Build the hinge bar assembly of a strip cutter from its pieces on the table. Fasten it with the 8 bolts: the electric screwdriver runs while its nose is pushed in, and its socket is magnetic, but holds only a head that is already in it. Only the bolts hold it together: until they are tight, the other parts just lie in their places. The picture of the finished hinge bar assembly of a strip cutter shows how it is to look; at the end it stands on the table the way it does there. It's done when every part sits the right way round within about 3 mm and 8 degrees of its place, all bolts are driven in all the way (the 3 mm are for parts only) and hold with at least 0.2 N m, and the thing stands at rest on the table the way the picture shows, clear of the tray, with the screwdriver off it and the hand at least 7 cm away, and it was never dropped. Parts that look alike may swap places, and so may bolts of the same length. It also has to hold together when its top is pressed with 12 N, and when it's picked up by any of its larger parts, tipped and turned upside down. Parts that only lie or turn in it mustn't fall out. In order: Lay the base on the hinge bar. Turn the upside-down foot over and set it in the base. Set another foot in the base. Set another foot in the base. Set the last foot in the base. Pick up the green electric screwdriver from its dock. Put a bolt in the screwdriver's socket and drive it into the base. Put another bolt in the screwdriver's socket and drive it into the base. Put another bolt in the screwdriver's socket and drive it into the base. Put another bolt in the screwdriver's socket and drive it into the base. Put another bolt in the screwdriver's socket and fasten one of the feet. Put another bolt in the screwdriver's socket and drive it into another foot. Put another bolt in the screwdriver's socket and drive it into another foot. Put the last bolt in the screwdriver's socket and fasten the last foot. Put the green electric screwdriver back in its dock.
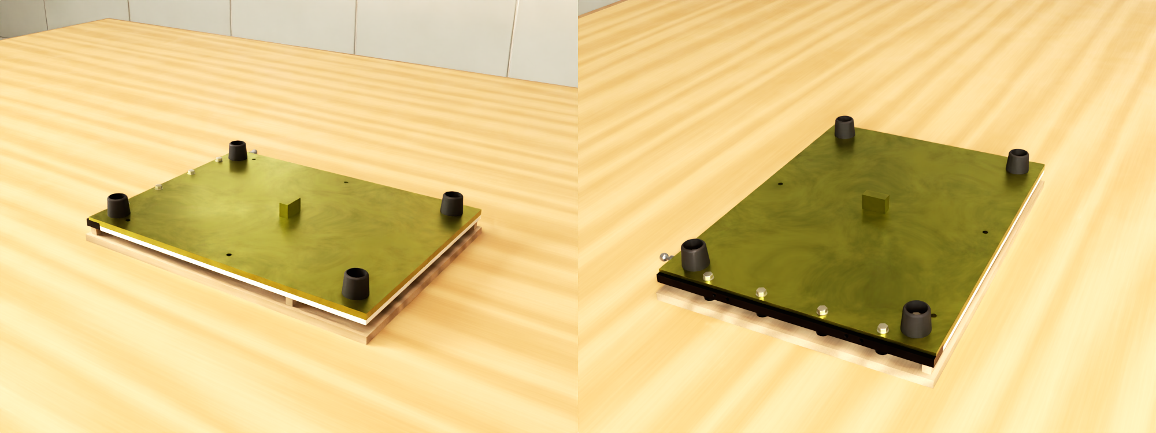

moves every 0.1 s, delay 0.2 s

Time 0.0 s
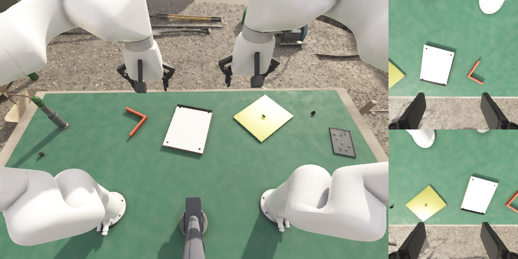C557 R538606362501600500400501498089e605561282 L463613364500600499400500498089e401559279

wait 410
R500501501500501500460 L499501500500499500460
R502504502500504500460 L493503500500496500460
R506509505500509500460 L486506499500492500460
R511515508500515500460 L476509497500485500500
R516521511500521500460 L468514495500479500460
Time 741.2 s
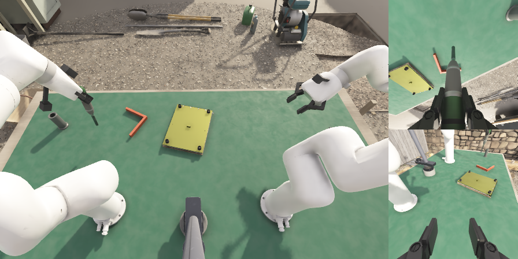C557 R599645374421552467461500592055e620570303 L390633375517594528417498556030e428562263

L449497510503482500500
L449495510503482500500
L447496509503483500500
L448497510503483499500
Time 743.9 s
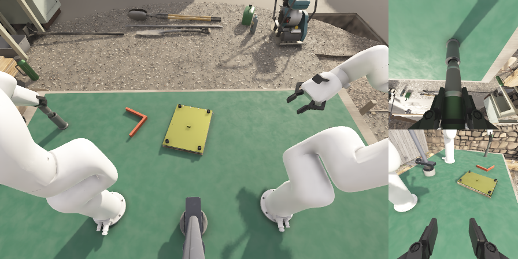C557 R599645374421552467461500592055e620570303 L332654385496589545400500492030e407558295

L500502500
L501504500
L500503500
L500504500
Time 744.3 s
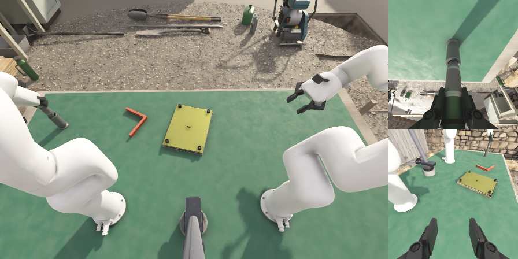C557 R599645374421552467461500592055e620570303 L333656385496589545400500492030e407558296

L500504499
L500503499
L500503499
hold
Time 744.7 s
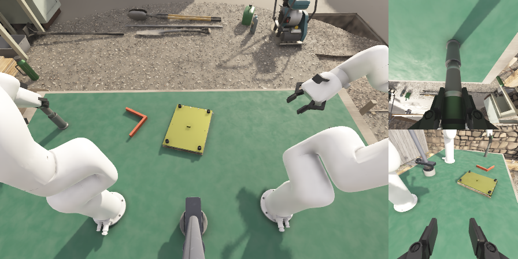C557 R599645374421552467461500592055e620570303 L333657385496589546400500493030e406558296

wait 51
L500502499499500500525
hold
hold
hold
hold
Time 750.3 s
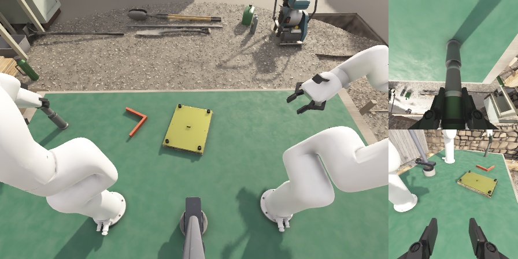C557 R599645374421552467461500592055e620570303 L333658385496589545400500492033e406558297

hold
hold
hold
hold
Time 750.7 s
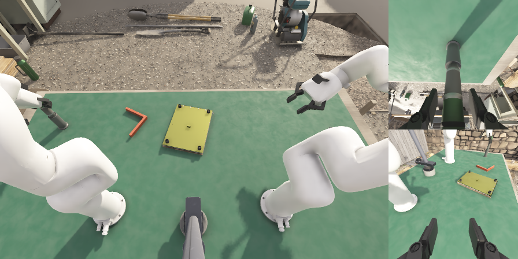C557 R599645374421552467461500592055e620570303 L333658385496589545400500492055e406558297

L500498499
L500495497
L500488494
L501482491
L501474489
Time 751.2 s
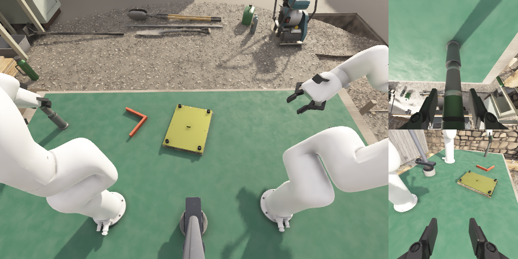C557 R599645374421552467461500592055e620570303 L333656384496589545400500492055e407558295

L502471486
L501471486
L500476487
L500482490
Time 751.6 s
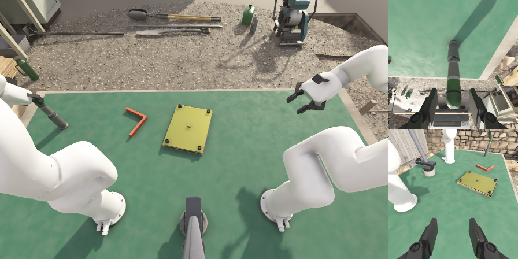C557 R599645374421552467461500592055e620570303 L333644378496589545400499492055e413557287

L500486494
L501494498
hold
hold
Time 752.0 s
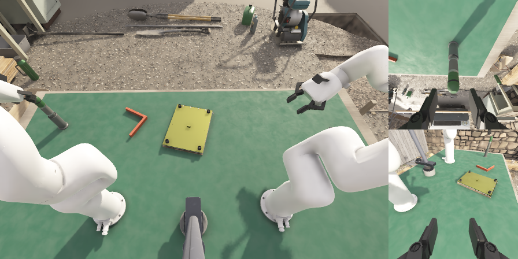C557 R599645374421552467461500592055e620570303 L334638375496589545400500492055e415557283

hold
hold
hold
hold
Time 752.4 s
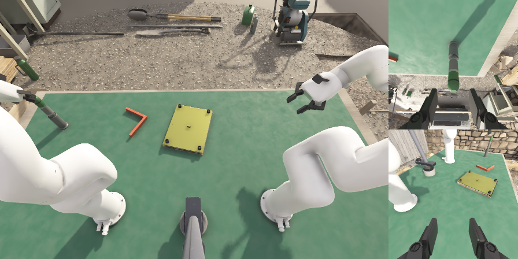C557 R599645374421552467461500592055e620570303 L334638375496589545400500493055e415557283

hold
hold
hold
hold
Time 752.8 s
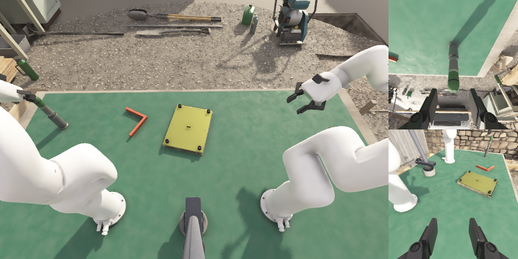C557 R599645374421552467461500592055e620570303 L334638375496589545400500493055e415557283

done
